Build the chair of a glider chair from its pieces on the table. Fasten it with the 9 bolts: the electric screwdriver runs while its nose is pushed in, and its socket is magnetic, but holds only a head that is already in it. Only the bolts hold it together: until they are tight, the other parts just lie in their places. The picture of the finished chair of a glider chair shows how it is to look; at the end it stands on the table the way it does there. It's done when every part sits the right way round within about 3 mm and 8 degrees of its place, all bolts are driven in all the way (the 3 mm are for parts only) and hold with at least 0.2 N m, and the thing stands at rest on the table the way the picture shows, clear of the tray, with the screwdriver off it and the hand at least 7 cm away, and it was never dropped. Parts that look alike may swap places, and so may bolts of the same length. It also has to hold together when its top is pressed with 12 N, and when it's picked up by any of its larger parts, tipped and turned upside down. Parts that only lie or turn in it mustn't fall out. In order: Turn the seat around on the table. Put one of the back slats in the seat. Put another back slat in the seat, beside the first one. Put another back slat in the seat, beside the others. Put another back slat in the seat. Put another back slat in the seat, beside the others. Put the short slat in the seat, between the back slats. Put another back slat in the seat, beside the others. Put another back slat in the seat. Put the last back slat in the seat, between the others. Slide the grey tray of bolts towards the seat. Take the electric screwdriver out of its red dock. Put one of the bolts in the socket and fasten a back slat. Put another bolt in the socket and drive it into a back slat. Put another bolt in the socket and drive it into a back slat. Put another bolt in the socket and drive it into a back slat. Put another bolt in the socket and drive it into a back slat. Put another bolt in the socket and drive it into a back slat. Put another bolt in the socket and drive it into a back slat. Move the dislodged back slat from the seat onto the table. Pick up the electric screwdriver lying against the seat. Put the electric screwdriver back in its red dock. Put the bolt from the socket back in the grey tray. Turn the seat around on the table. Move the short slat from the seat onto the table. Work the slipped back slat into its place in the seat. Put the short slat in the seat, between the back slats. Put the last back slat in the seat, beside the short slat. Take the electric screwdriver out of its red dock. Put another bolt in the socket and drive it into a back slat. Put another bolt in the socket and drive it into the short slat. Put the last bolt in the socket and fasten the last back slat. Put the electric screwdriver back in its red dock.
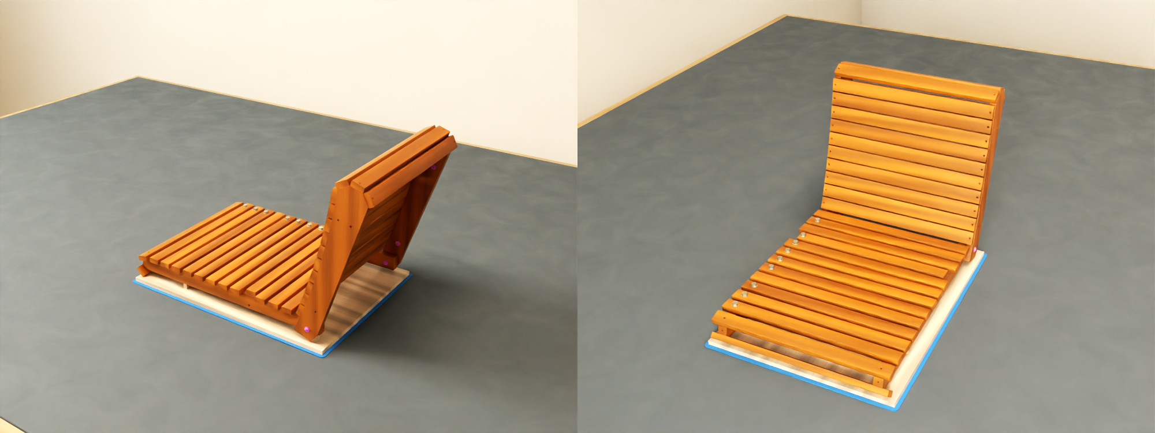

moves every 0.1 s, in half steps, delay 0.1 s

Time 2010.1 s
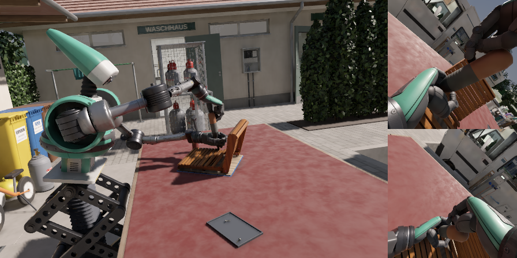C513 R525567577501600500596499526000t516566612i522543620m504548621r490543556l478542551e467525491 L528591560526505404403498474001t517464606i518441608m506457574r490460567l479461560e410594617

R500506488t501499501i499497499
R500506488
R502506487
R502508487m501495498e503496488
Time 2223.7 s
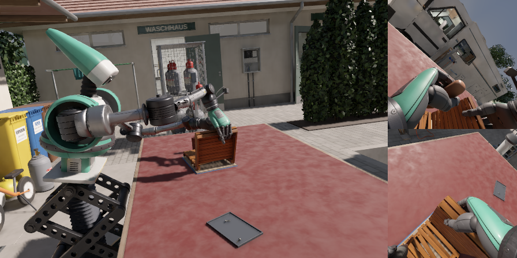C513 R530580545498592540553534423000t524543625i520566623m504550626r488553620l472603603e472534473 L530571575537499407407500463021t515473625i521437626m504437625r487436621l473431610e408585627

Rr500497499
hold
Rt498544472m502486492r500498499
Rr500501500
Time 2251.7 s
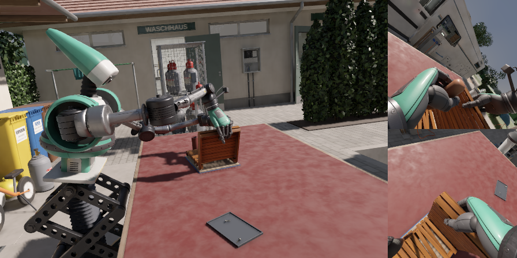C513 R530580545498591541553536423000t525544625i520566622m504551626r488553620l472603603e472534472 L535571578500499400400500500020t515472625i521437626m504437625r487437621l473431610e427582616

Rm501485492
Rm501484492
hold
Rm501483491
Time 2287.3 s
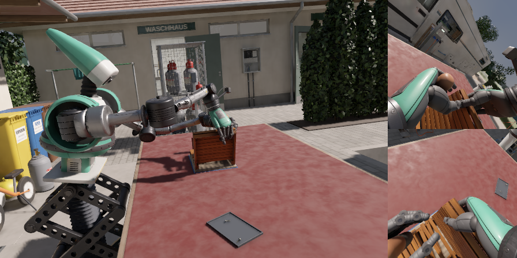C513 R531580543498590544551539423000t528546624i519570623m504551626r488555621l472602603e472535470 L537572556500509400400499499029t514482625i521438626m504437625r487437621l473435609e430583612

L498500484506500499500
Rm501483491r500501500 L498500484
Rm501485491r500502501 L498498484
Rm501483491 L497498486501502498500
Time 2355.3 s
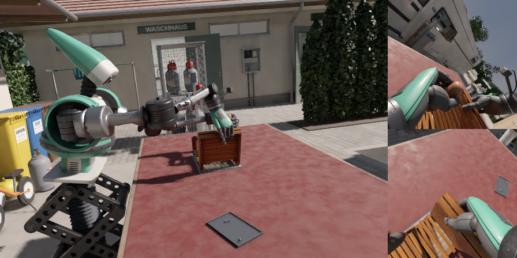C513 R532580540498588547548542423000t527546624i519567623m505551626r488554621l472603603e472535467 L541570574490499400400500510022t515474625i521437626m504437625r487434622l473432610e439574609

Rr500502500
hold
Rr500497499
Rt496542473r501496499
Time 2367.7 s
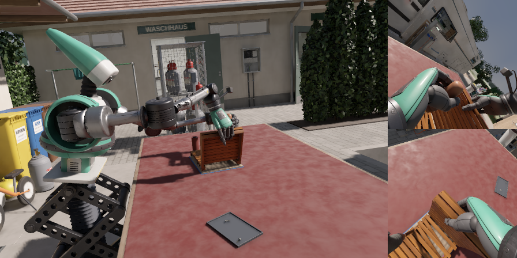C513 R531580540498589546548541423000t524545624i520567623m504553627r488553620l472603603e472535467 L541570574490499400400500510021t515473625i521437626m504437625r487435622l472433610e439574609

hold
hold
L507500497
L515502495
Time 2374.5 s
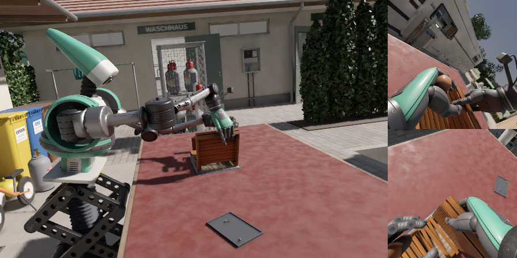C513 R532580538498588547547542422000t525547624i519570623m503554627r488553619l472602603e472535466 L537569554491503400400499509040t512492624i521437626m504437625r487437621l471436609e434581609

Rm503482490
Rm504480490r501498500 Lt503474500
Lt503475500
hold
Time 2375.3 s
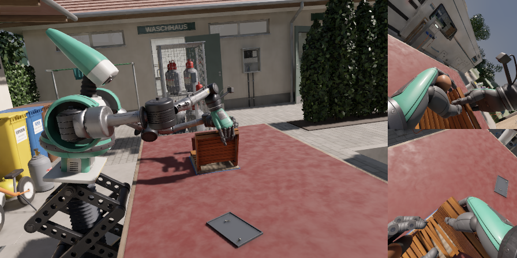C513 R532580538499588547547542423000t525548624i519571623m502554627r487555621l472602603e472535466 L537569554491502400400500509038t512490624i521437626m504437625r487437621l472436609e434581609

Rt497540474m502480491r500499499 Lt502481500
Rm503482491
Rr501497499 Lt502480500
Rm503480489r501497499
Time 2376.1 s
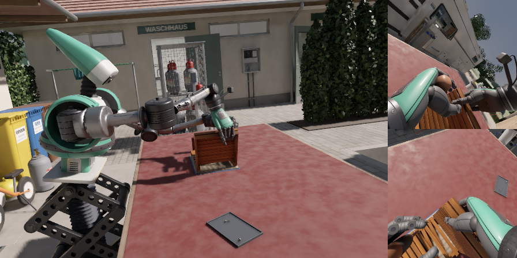C513 R532579538498588547547542423000t526548623i519570623m502552626r487555621l472602603e472535466 L537569554491502400400499509042t511494624i521437626m504437625r487437621l472435609e433581609

Rm503484491
Rm503482491 Lt503475500
Rm503482491
hold
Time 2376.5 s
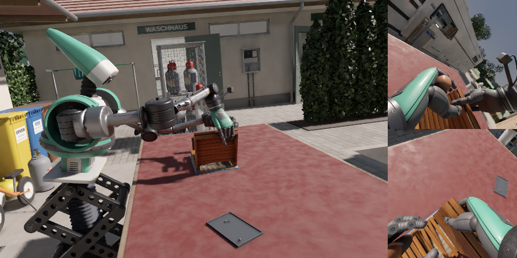C513 R532579539498588547547542423000t527548623i519570623m504553626r488553620l472602603e472535466 L537569554491502400400499509041t512493624i521437626m504437625r487437621l472435609e433581609

hold
Rr500501500
hold
Rr499500500
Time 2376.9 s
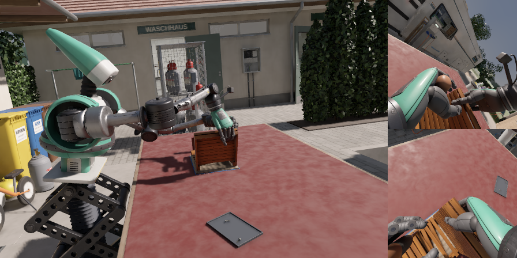C513 R532580538499588547547542422000t526548623i519571623m503554627r488552620l472602603e472535466 L537570554491502400400499509041t512493624i521437626m504437625r487437621l472435609e433581609

Rr500498500 Lt503475501
hold
Rr500501500 Lt503476500
Rr500503501 Lt503473501
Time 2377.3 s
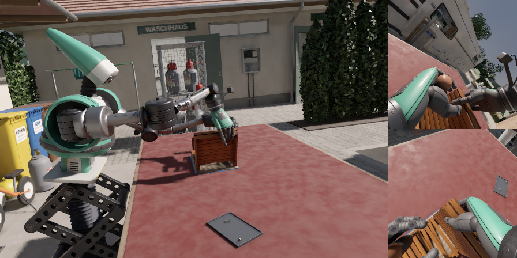C513 R532579538498588547547543423000t527548623i519571623m503554627r488552620l472602603e472535466 L537570554491502400400498508042t512494624i521437626m504437625r487437621l472435609e433581609

Rm502482490 Lt503475500
Rm503480489r500499500
hold
Rm502480490
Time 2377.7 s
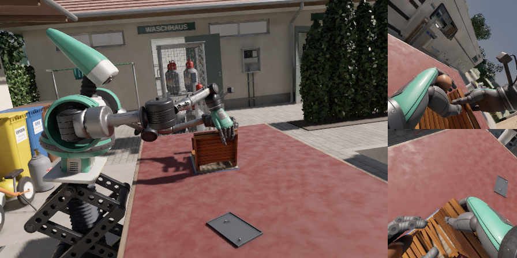C513 R532579538499588547547542422000t526549623i519571623m503554627r488554620l472602603e472535466 L537570554491502400400499509042t512495624i521437626m504437625r487437621l472435609e433581609

Rm503481491r501500500
Rr500501500
Lt503476500
Rr500497499 Lt503476501
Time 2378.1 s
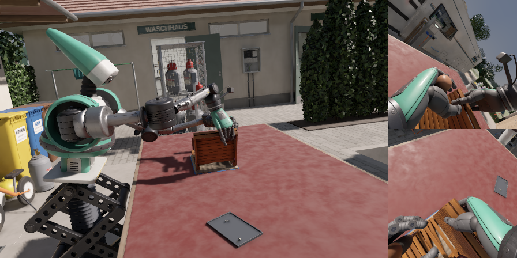C513 R532580539499588547547542422000t527548623i519570623m503553627r488555621l472602603e472535466 L537569554491502400400500509040t512492624i521437626m504437625r487437621l472436609e434581609

hold
Rm502483490
Rt496539474r500501501
Rm502480490r500503501
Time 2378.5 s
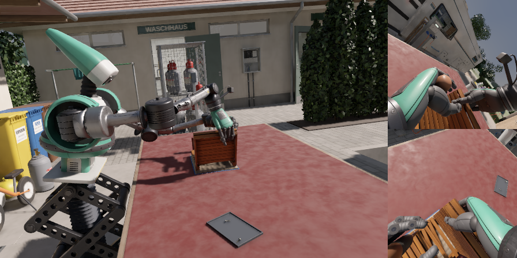C513 R532579538499588547547542422000t527548623i519571623m503553627r488552620l472602603e472535466 L537569554491502400400500509038t513490625i521437626m504437625r487437621l472435609e433581609

hold
Lt502477500
Rr500499499
Rr500497499 Lt502478499
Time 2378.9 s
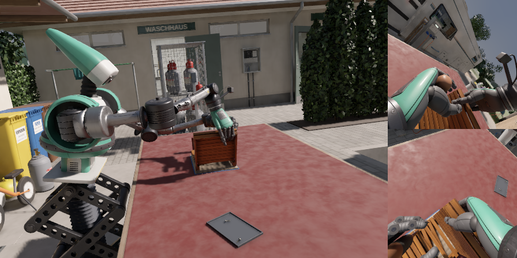C513 R532579538499588547547542422000t527548623i519571623m504554627r488555621l472602603e472535466 L537570554491502400400500509037t513490625i521437626m504437625r487437621l472435609e433581609

Lt503479500
hold
Rr500502501 Lt502481500
Rr500503501
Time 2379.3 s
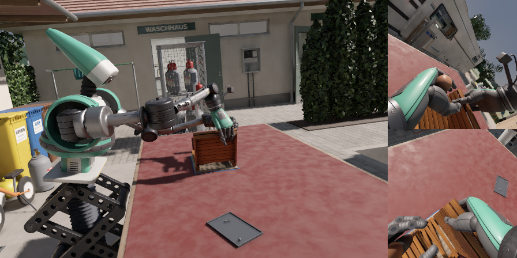C513 R532580539499588547547542422000t527548623i518570623m504553627r488552620l472602603e472535466 L537569554491502400400499509034t513487625i521437626m504437625r487437621l472435609e433581609

hold
Rr500500499
Rr500498499
Rr500497499
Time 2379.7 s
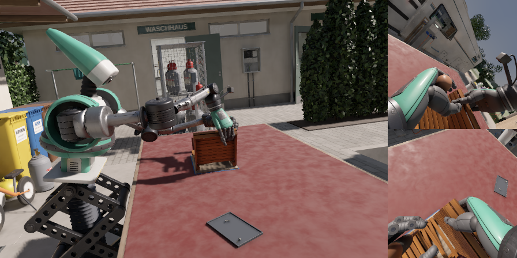C513 R532580538499588547547542422000t527548623i518570623m504553627r488555621l472602603e472535466 L537570554491502400400499509037t513490625i521437626m504437625r487437621l472435609e433581609

hold
Rt495538474m501484490r500499500 Lt503479499
Rt495539474m502483490r500502501 L497502486t503479500
Rt495540475m501481491 L498502482t503477500
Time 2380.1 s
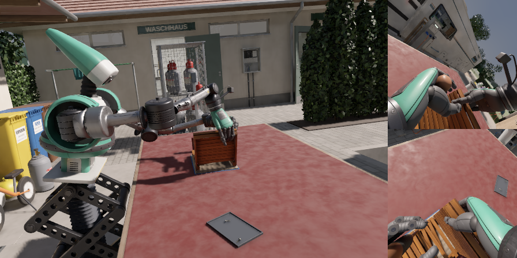C513 R532580538499588547547542422000t528548623i518570623m504553627r488552620l472602603e472535466 L537569554491502400400500509037t512489625i521437626m504437625r487437621l472436609e433581609

Rm501480491 L499502480t502480500
Rt496539475 L498500477t503479500
L499500476t503477500
Rr500499500 L498500475
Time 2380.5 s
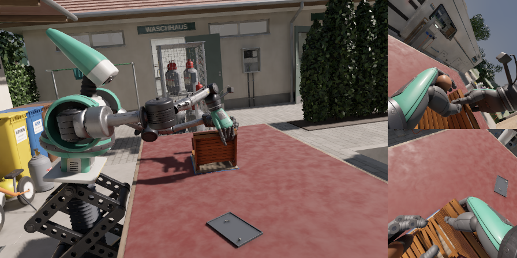C513 R532579538499588547547542422000t527549623i518572623m503554628r488554620l472602603e472535466 L537569553491502400400500509036t512488625i521437626m504437625r487437621l471436609e434581608

Rt495537474m502484490 L498502475
Rt495538474m503480489r500499500
Rm502482490r500502500 Lt503474500
Rt495538475m500479490r500503501
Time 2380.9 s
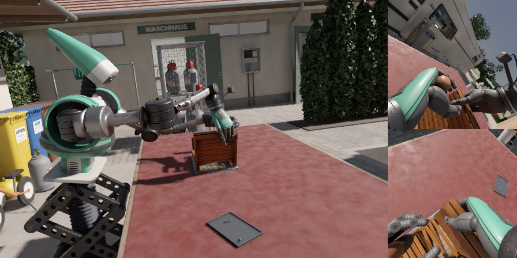C513 R532580538499588547546542422000t527549623i519572623m505555627r488553621l472602603e472535465 L538569552492503400400500508042t512494624i521437626m504437625r487437621l471436609e434581608

Rr500502500 Lt503476500
Rr501495498
hold
hold
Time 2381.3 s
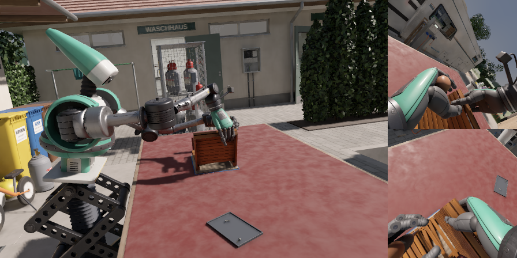C513 R532579538499588547546542422000t527549623i518572623m504554627r488555621l472602603e472535465 L538569552491503400400500509039t513492624i521437626m504437625r487437621l471436609e434581608

Rr500499500
Rr500501501 Lt502475500
Rr500502501 Lt502475501
Rm501481491r499503501 Lt503475501
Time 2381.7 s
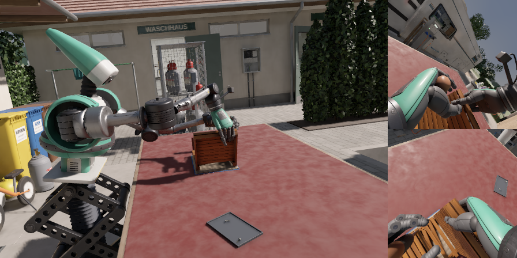C513 R532580538499588547546542422000t527549623i518572623m504555627r488552620l472602603e472535465 L538569552491503400400500509041t513493624i521437626m504437625r487437621l471436609e434581608

Lt503475500
Rm501479490r500501500 Lt503474500
Rr500499500 Lt503474500
Ri502482497m501479490 Lt502476500
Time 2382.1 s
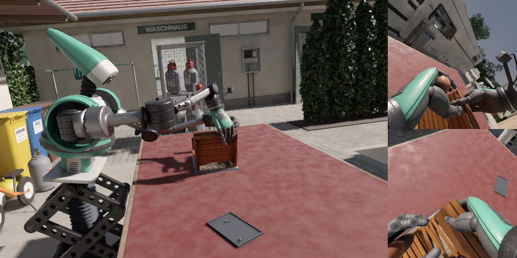C513 R532580538499588547546542422000t527548623i518572623m504555628r488554621l472602603e472535465 L538569552491503400400501509039t513491624i521437626m504437625r487437621l471436609e434581608

Rr500498499
Rr500501500
hold
Rm502482490r500501500
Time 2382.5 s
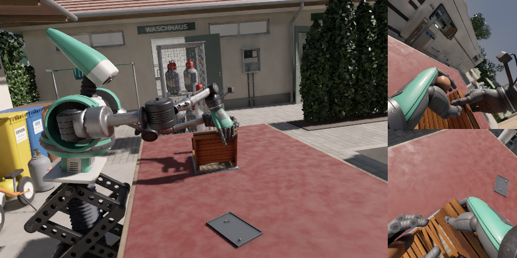C513 R532580538499588548546543422000t527549623i518572623m503554628r488553620l472602603e472535465 L538569552492504400400500508040t512493624i521437626m504437625r487437621l471436609e434581608

Rm503479489r500499499
Rr500498499 Lt503476501
Rr500498499 L495500478t503474501
L495500475t503477500
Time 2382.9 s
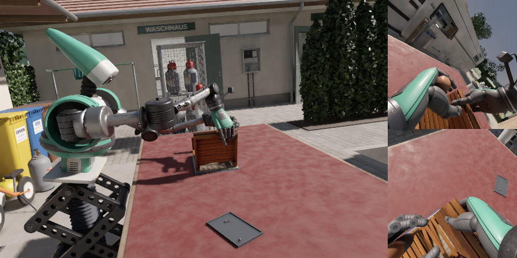C513 R532579538499588548546543422000t527549623i518572623m503554627r488553620l472602603e472535465 L538569552492504400400499508039t512491624i521437626m504437625r487437621l471436609e434581609

Rt495537474m503484491 L493500474
Rt495537475m503482490 L493500471
Rm503482491r501499500 L493500471
Rm505481491 L493500471
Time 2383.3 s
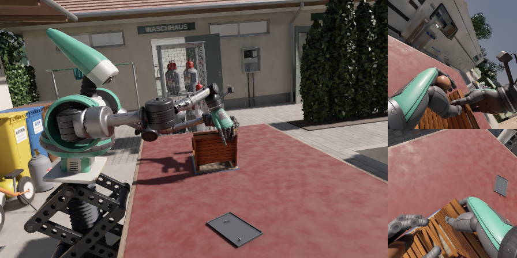C513 R532580538499588547546542422000t527549623i518572623m501553626r487554620l471603603e472535465 L538569552492504400400499508042t512494624i521437626m504437625r487437621l470436609e434581608

Rt495538475 L493500471t503474501
Lt503475501
Lt503475501
Lt503474500
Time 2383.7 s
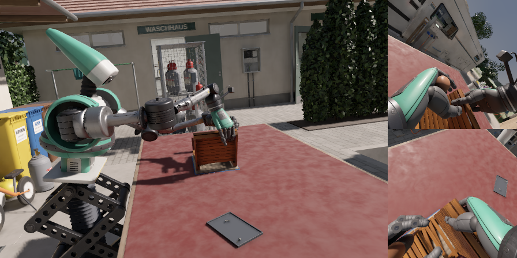C513 R532579537499588547546542422000t527549623i517573623m502553627r488554620l472603603e472535465 L537569551492506400400499508042t512494624i521437626m504437625r487437621l471436609e434581609

L494500472
hold
hold
Lt503475501
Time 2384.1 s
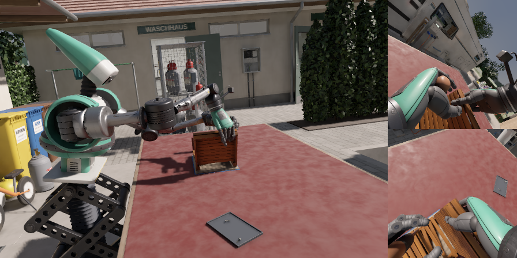C513 R532580537499588547546542422000t527549623i518572623m502553627r487556621l472602603e472535465 L538569551492506400400499508041t512494624i521437626m504437625r487437621l471436609e434581609

hold
hold
Lt503474500
Rt495538475m503484491
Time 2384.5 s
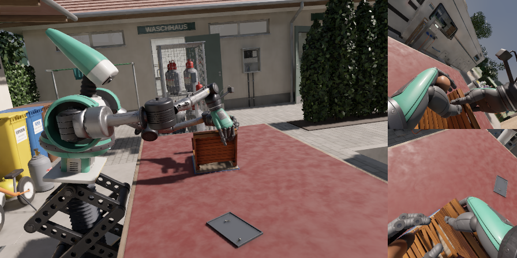C513 R532579538499588547547542422000t528549623i518571623m502552627r487557621l472603603e472535465 L537569550492506401400501508036t513488625i521437626m504437625r487437621l470436609e434581608

Rt495539475i502485498m503483491 Lt501490499
Lt500495500
Lt500496500
Rr500501501
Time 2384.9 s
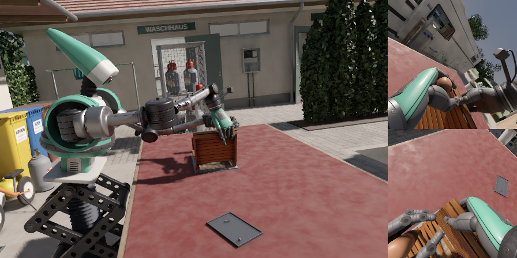C513 R532580539498588547547542422000t528548623i519570623m504552627r488552619l472603603e472535466 L537569549491503400400502510020t515473625i521437626m504437625r487437621l472436609e434582607

Ri502485497
hold
Rr499502501
Rm502481490
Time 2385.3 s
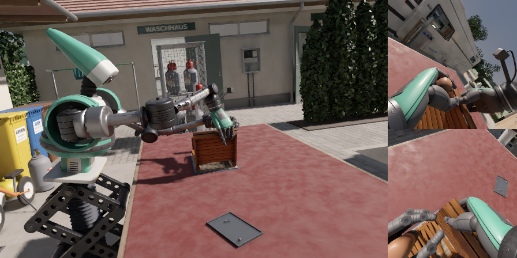C513 R532580539499589547547542422000t528548623i519569623m504552627r488553620l472603603e472535466 L537569549490501400401502510021t515473625i521437626m504437625r487437621l472435609e434582606

Rr500502501
Rr500502500
hold
hold
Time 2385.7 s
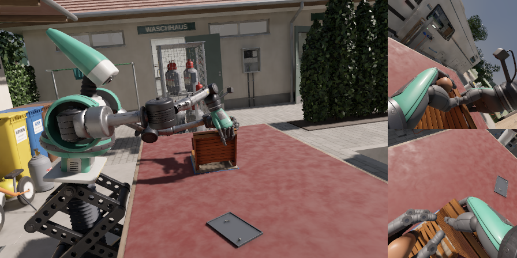C513 R532580539499589547547542422000t527548623i519569622m503552627r488555621l472603603e472535466 L537569549490501400401502510021t516473625i521437626m504437625r487437621l472436609e434582606

Rr501497499
Rr501495498
hold
Rm503482490
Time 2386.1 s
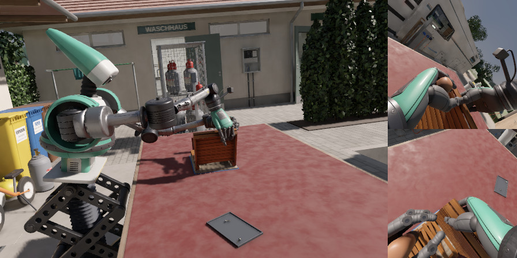C513 R532580539499589546547542422000t527548623i520569622m502552627r487557621l472603603e472535466 L537569549490501400401503510021t516474625i521437626m504437625r487437621l472436609e434582606

hold
Rt495540474m503484491
Rt495540474m503481490
hold
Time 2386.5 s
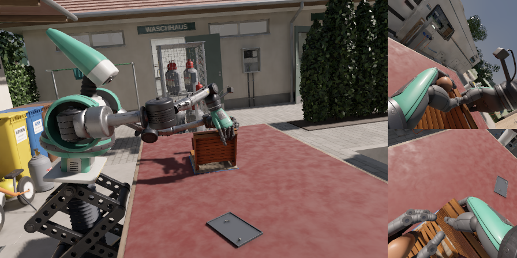C513 R532580539498589546547542422000t527548623i520569622m503552627r488552619l472603603e472535466 L537569549490501400401503510022t516474625i521437626m504437625r487437621l471436609e434582606

hold
hold
hold
hold
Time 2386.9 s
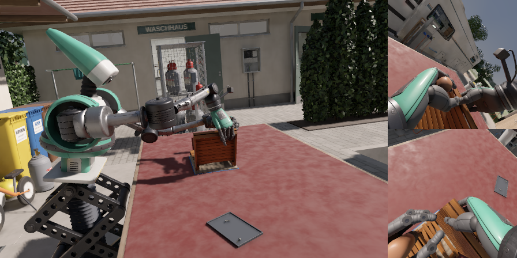C513 R532580539498588547547542423000t527547624i520569623m502552627r487554620l472603603e472535466 L537569549490502400400502510021t515473625i521437626m504437625r487437621l472435609e434582606

hold
hold
hold
hold
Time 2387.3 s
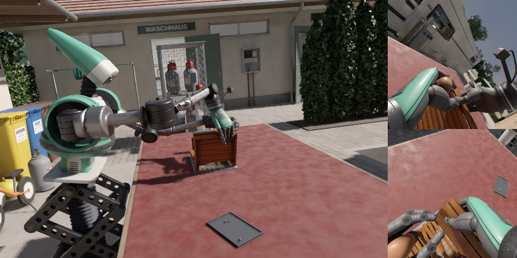C513 R532580539498588547548542423000t527547624i520569623m502552627r487555621l472603603e472535466 L537569549490501400400502510021t515473625i521437626m504437625r487437621l472435609e434582606

hold
hold
hold
hold
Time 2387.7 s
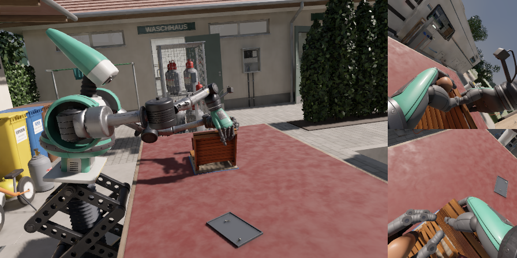C513 R532580539498588547548542423000t527547624i520569622m502552627r487555620l472603603e472535466 L537569549491501400400502509021t516473625i521437626m504437625r487437621l472435609e434582606

hold
hold
hold
hold
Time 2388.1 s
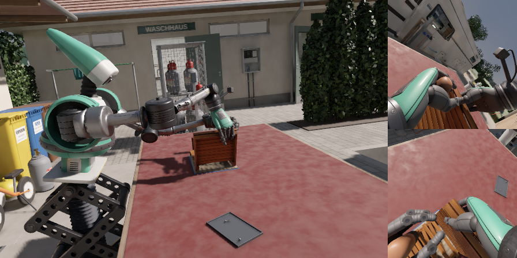C513 R532580539498588547547542423000t527547623i520569623m502552627r487555620l472603603e472535466 L537569549490502400401503510022t515474625i521437626m504437625r487437621l472435609e434582606

Rt496540474m503484491
Rt496541474m503482491
hold
Rm502481490
